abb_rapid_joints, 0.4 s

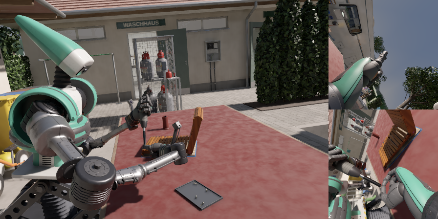R joints 63 51 -70 99 141 -70 22, 365 -38 122, -86 51 2, 44 76 -48, 0, tips 18 40 107, 19 53 108, 7 45 62, -10 43 56, -22 42 51. L joints 1 15 -15 134 126 -34 13, 366 12 324, -27 -76 59, -96 19 -20, 0, tips 66 -95 79, 21 -44 78, 5 -42 77, -11 -35 73, -28 -42 75. Torso joints 179. Base. Camera 361 -936 481, 11 97 -22, 99 -14 -9
T_ROB_R: MoveAbsJ [62.7,51.4,-69.5,98.9,141.1,-70.0,21.9], vmax, fine, tool0;
T_ROB_R: g_MoveTo 0.0;
T_ROB_R: Set_thumb [17.6,40.4,106.5];
T_ROB_R: Set_index [19.3,52.6,107.7];
T_ROB_R: Set_middle [6.6,45.1,62.4];
T_ROB_R: Set_ring [-10.2,42.7,56.0];
T_ROB_R: Set_little [-21.9,41.7,51.0];
T_ROB_L: MoveAbsJ [0.7,15.2,-15.1,134.4,126.0,-33.6,12.5], vmax, fine, tool0;
T_ROB_L: g_MoveTo 0.0;
T_ROB_L: Set_thumb [66.0,-95.3,79.5];
T_ROB_L: Set_index [21.5,-44.4,77.8];
T_ROB_L: Set_middle [4.6,-42.2,77.1];
T_ROB_L: Set_ring [-11.1,-35.2,72.9];
T_ROB_L: Set_little [-28.5,-42.4,74.7];
Set_torso [178.8];
Set_base [0.0,0.0,0.0];

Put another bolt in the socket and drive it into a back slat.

T_ROB_R: MoveAbsJ [62.7,51.4,-69.5,99.0,141.0,-70.0,22.0], vmax, fine, tool0;
T_ROB_R: Set_thumb [17.6,36.5,106.5];
T_ROB_R: Set_index [18.4,56.8,107.6];
T_ROB_R: Set_middle [6.6,44.4,63.1];
T_ROB_R: Set_ring [-10.3,42.8,55.6];
T_ROB_R: Set_little [-21.2,40.9,51.4];
T_ROB_L: MoveAbsJ [0.7,14.9,-15.2,134.3,126.0,-33.7,12.3], vmax, fine, tool0;
T_ROB_L: g_MoveTo 0.2;
T_ROB_L: Set_thumb [64.9,-95.8,79.3];
T_ROB_L: Set_index [21.5,-44.5,75.2];
T_ROB_L: Set_middle [4.7,-42.5,73.3];
T_ROB_L: Set_ring [-11.2,-36.1,68.8];
T_ROB_L: Set_little [-28.6,-42.4,73.6];
Set_base [-0.1,-0.1,0.0];
